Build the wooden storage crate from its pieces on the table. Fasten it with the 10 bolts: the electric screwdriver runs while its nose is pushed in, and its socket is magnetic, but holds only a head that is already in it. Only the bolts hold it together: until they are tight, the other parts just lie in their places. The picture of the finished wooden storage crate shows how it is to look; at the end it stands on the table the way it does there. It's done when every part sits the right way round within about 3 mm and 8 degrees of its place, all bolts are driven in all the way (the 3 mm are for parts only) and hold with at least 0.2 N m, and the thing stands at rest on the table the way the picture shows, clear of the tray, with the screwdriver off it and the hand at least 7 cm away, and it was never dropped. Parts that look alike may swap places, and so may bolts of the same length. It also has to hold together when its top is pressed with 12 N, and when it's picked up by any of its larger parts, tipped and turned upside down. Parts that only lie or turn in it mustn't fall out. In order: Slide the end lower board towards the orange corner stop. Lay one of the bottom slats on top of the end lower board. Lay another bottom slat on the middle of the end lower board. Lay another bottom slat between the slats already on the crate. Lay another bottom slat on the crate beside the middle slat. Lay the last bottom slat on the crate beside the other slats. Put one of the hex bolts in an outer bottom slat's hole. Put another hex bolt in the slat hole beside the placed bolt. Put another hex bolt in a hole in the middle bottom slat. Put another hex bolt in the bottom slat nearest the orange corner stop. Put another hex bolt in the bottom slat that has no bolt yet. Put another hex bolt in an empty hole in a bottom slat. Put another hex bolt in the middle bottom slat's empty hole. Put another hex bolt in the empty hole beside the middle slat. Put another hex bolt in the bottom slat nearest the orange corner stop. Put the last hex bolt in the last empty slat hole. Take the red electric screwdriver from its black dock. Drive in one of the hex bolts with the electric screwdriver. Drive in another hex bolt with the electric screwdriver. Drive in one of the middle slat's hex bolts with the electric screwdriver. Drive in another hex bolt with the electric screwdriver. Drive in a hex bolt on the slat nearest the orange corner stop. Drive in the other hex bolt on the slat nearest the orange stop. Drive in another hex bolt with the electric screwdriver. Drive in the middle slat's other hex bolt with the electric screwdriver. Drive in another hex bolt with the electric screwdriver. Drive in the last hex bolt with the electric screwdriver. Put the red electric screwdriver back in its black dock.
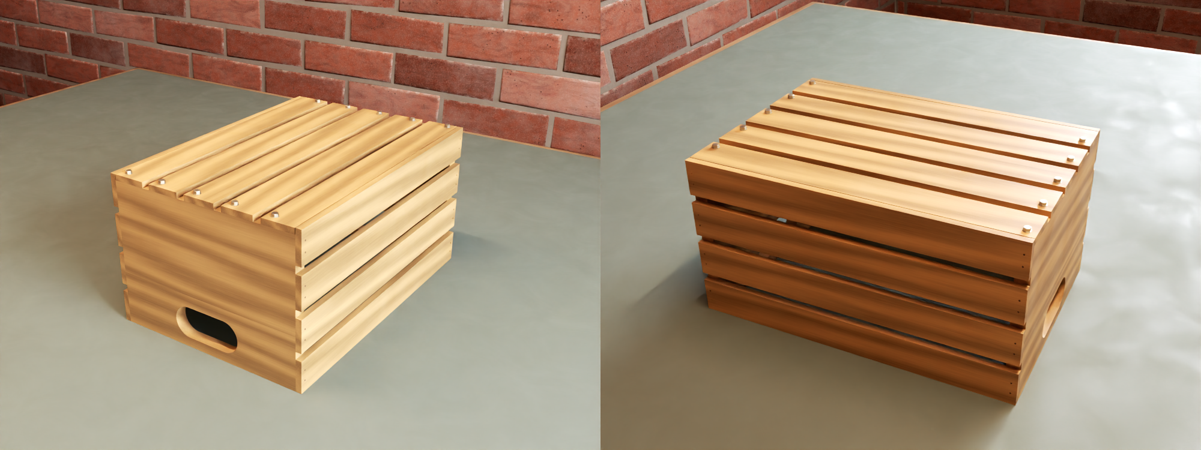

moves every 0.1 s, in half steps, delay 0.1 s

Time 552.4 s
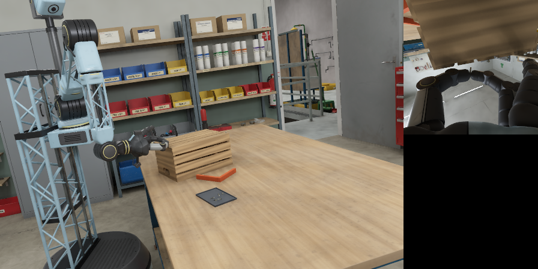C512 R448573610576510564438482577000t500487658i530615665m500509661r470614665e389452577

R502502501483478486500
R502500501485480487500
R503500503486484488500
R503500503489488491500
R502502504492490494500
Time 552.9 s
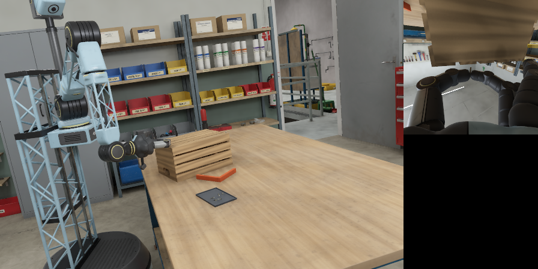C512 R449574611565511575425501566000t500487658i530615665m500509661r470614665e391453578

R500504506495494496500
R499502504497496497500
hold
R500500500
hold
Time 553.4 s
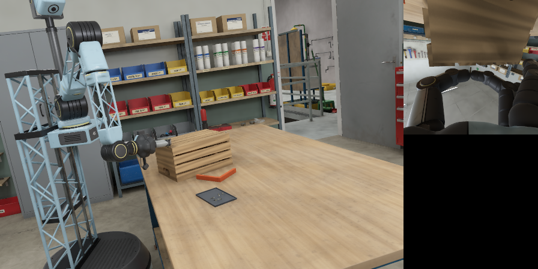C512 R448574612562512577422506562000t500487658i530615665m500509661r470614665e392453578

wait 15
R500502500
R502506501
R502506501
R500506500
hold
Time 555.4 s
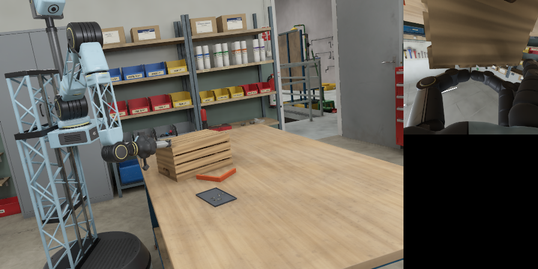C512 R449575612562512577422505562000t500487658i530615665m500509661r470614665e392454577

hold
hold
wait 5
R500502500
R500504500
R500506500
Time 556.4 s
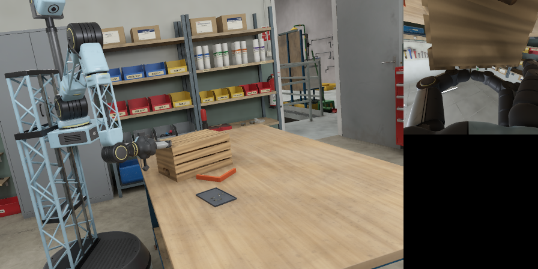C512 R449576612562512577422505562000t500487658i530615665m500509661r470614665e393455577

hold
hold
hold
hold
hold
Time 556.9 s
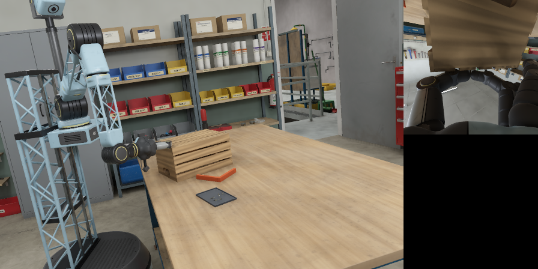C512 R449577612562512577422505562000t500487658i530615665m500509661r470614665e393455577

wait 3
Rt500501499m500499499
Rt500501500m500499500
Rt500499500m500501500
hold
Rt500498500m500502500
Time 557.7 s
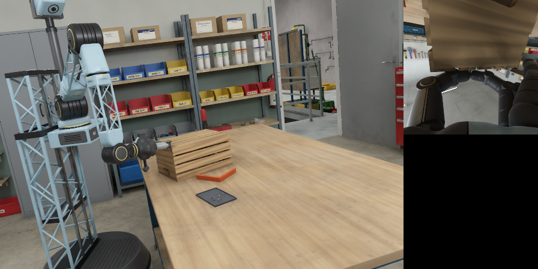C512 R449577612562512577422505562000t500486658i530615665m500510661r470614665e393455577

Rt500496500i500503498m500505500r500503498
Ri500506495r500506495
Rt500498500i500507494r500507494
Ri500507495r500507495
Ri500505496r500505496
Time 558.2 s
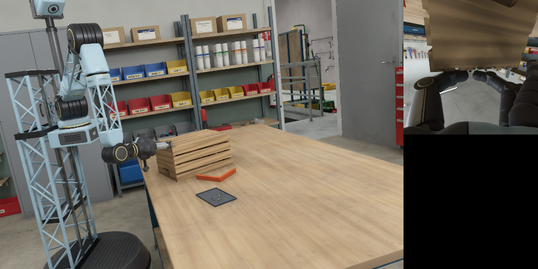C512 R449577612562512577422505562008t500483658i530621659m500514661r470621659e393455577

hold
Ri500501499r500501499
hold
hold
hold
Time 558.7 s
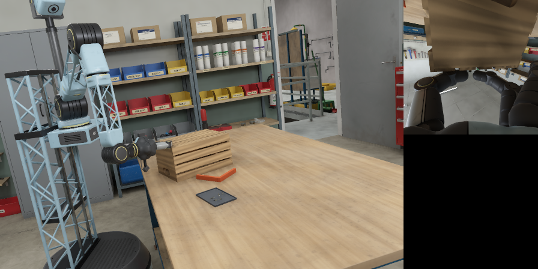C512 R449577612562512577422505562008t500483658i530624657m500515661r470624657e393455577

hold
hold
hold
hold
hold
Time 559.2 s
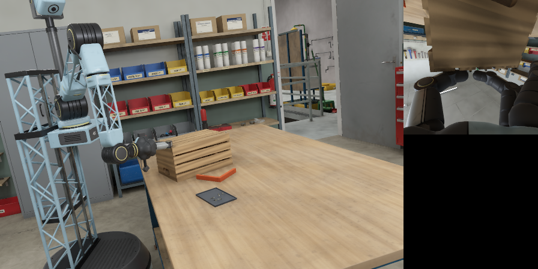C512 R449577612562512577422505562008t500483658i530624657m500515661r470624657e393455577

hold
hold
hold
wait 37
R498494496495500496500
R495482488485498490500t500501500
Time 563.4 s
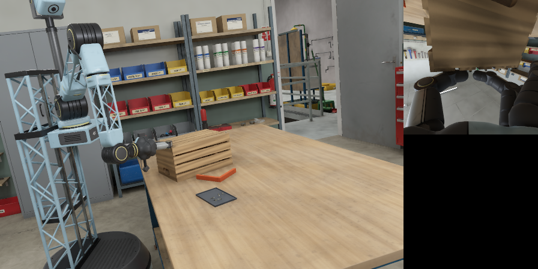C512 R449577612562512577422506562008t500483658i530624657m500515661r470624657e392455577

R492476478474496484500
R494476469467494477500
R500480463459492474500
R505484463455488470500
R511488462453486469500
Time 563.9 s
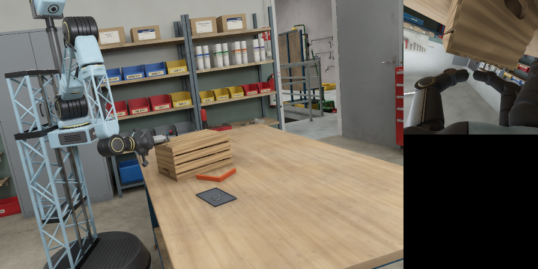C512 R448572604561522576423538552007t500484658i530624657m500515661r470624657e387445581

R515494460453486469500e496476520
R517498462452484470500
R518502463453482471500
R519504461453480471500
R521506463453478471500
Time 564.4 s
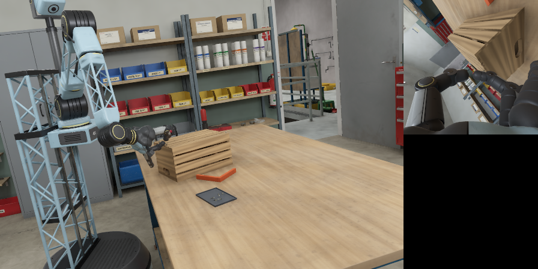C512 R451571595559535573433572519007t500484658i530624657m500515661r470624657e386441585

R524506462453478471500
R525508464455476473500
R525510464457474474500
R524512465457472474500
R525514464457472474500
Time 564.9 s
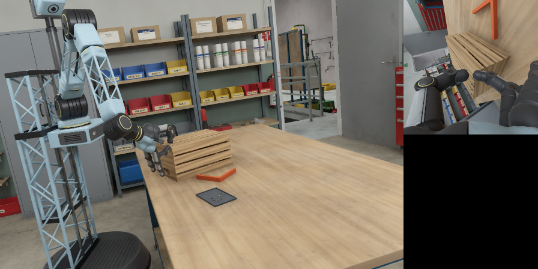C512 R458574583554551567459585468007t500484658i530624657m500515661r470624657e387440587

R525514464458470475500
R528516463458468475500
R528516463458468475500
R527516465460466477500
R527518465460464479500
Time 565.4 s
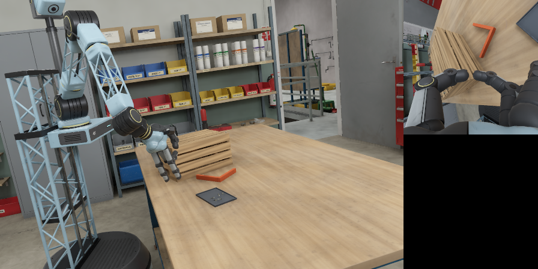C512 R465578573548563560494571430007t500484658i530624657m500515661r470624657e389442586

R528518466460464479500
R530518468460462479500
R530518468461460481500
R531520466463460482500
R530520465464458483500
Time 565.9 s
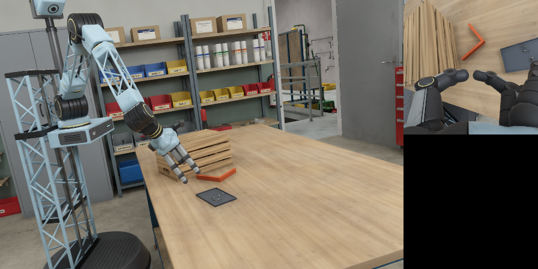C512 R473584564541575552535540415007t500484658i530624657m500515661r470624657e394446586

R528520466464458483500
R528522466465456486500
R529522469466454487500
R530522470466454487500
R529522469468454489500
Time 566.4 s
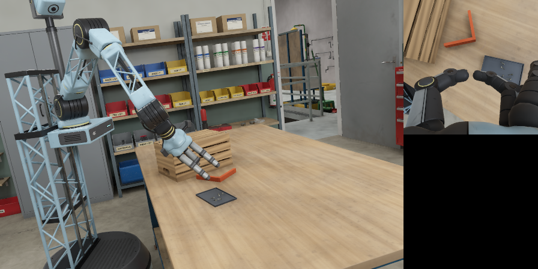C512 R480589556534584543569510428007t500484658i530624657m500515661r470624657e398451585

R530522468469452490500
R531524469469452490500
R530524470471450491500
R529522469472450492500
R529526469473450495500
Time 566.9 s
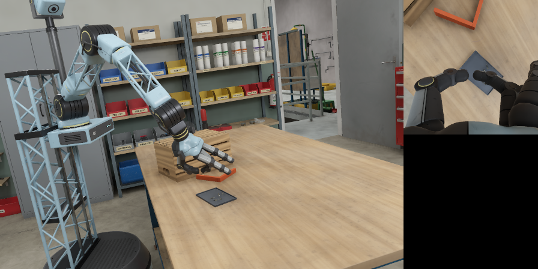C512 R488596547525591533593486466007t500484658i530624657m500515661r470624657e404458584

R530526470473448495500
R530526473474448497500
R527526473476448498500e534536510
R527526473477446499500
R526526475479446500500
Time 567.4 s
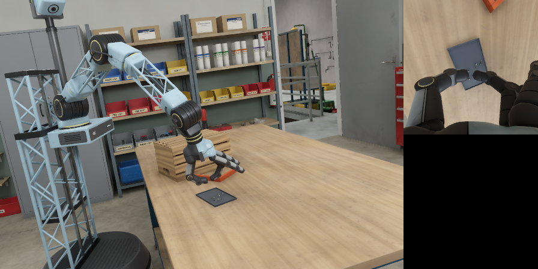C512 R496603538515597520595481523007t500484658i530624657m500515661r470624657e414470585

R525526474477446502500
R524528478479446503500
R521526484483450504500
R514524486485454506500
R511518491488462505500
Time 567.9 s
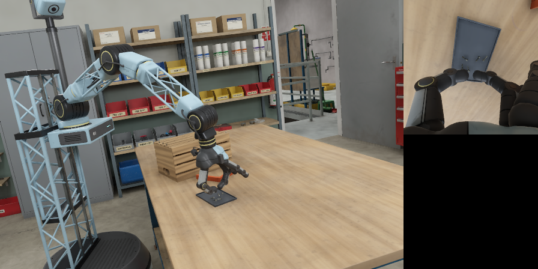C512 R502611532505600508572491569007t500484658i530624657m500515661r470624657e420481586

R508512496490472502500
R503508500494484500500
R500502500497494500500
R500500500
hold
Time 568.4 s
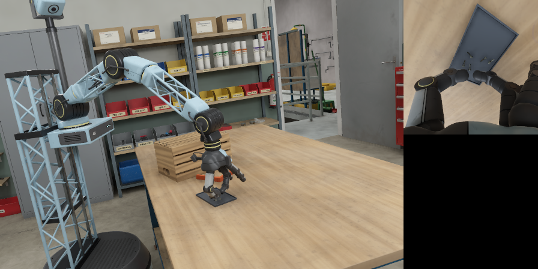C512 R503613531502600503558496581007t500484658i530624657m500515661r470624657e422483586

hold
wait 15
R501504498
R503510497500502500500
R504514495500504500500
R505514494500504500500
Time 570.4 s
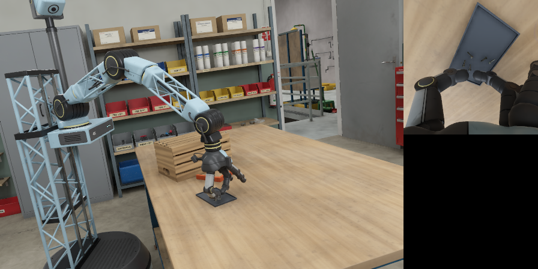C512 R503615531502600503559496580007t500484658i530624657m500515661r470624657e422485586

R503514497500504500500
R499514502
R496508505
R493502505
R495500503
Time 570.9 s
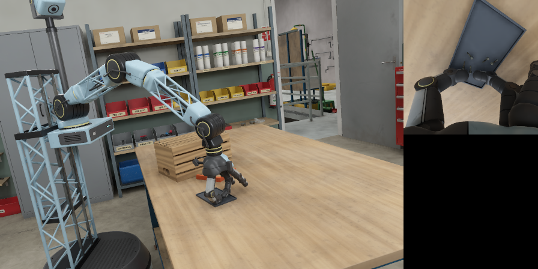C512 R504618531502600503561496579007t500484658i530624657m500515661r470624657e423486586

R496500502
hold
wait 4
Rm500499500
Rt500504500m500495500
Rt500505500m500494500
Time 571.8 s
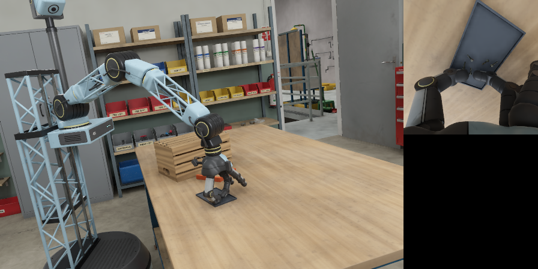C512 R503618531502600503561496579007t500484658i530624657m500514661r470624657e423486586

Rm500494500
Rt500504499m500495499
Rt500500499i500499501m500497498r500499501
Ri500495504r500495504
Ri500494505r500493505
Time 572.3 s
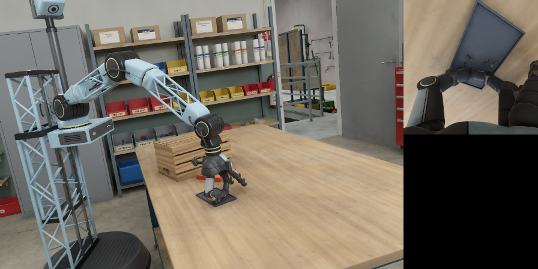C512 R503617531502600503561496579000t500487658i530623658m500509660r470623658e423486586

Ri500493506r500493506
Ri500495504m500499499
Ri500496503r500497503
hold
Rt500501499r500498501
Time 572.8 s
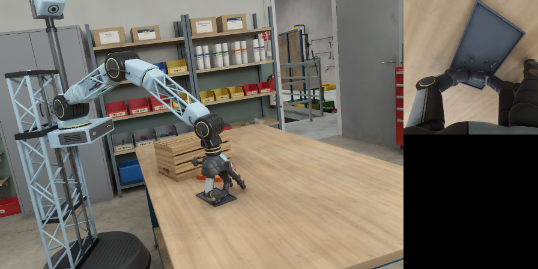C512 R503618531502600503561496579000t500487658i530616664m500509660r470616664e423486586

Ri500499501
hold
hold
hold
R500498503499500502500
R501486511493506502500
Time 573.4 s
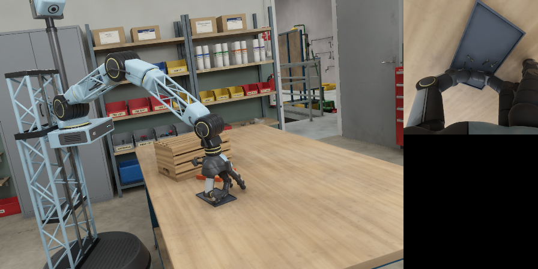C512 R503618531502600503561496579000t500487657i530615665m500510660r470615665e423486586

R505472525485512503500
R507458548478516505500
R507452563474520507500
R509446576471522507500e531430609
R512444586469522506500e522434605
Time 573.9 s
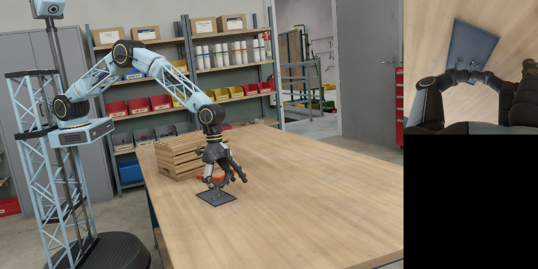C512 R504607543497599483573513567000t500487657i530614665m500510660r470615665e429470607

R511446593468522504500e514442598
R510448594469522503500e511452593
R509450591472520502500e509460586
R510452587472518502500e512470586
R512456586470518501500
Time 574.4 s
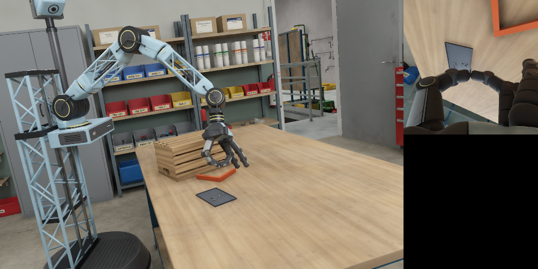C512 R506595564491592461583528549000t500487657i530614665m500509660r470615665e431458626

R512460586472518500500
R512460588470518498500
R512458588470518498500
R512458594469516497500
R513460597467516496500e508514609
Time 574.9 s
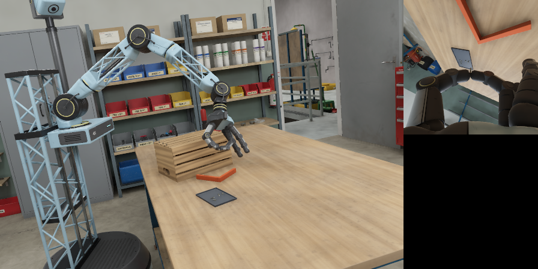C512 R509582589485578439590536523000t500487657i530614665m500509660r470615665e435455660

R513462597465516495500
R513464597465516495500
R511468598464516493500
R511468598462516492500
R513472600462514492500
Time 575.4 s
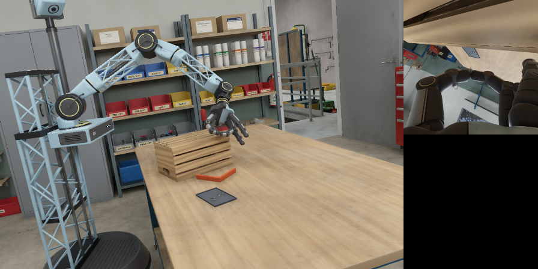C512 R512573611480560422594533501000t500487657i530614665m500509660r470615665e436460682

R512474601461514491500
R510482603458512488500
R509490604456510487500
R508504596456510487500
R507522576458508485500
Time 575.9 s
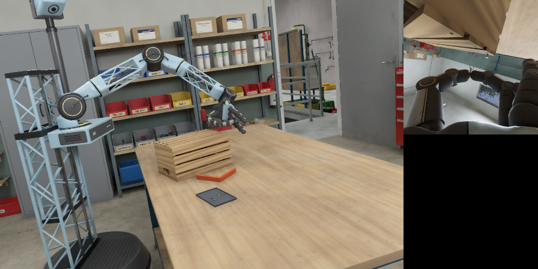C512 R515567640476528407597516480000t500487657i530614665m500509660r470615665e436482712

R503538549465506489500
R501542524474504494500
R500532506484502497500
hold
hold
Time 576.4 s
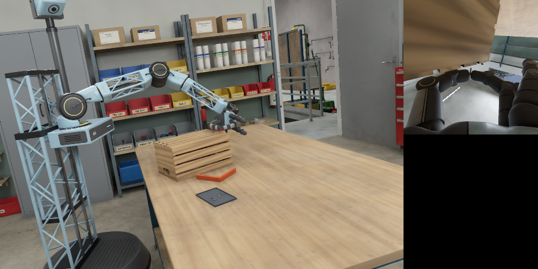C512 R515575647474511404597505474000t500487657i530614665m500509660r470615665e438500719

hold
hold
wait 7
Rm500499500
hold
hold
